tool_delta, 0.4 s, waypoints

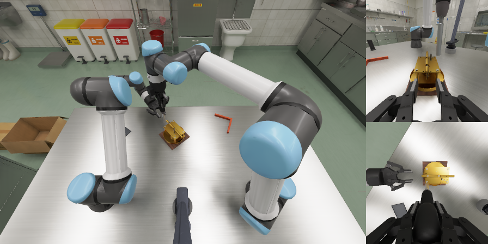R -115 540 532, 0 100 1, 64 1 -77, 35. L -150 745 625, 62 22 -75, -77 0 -64, 36. Camera 856, 0 80 60, 100 0 0

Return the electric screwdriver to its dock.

R572499495500500514491 L521501441500500500546
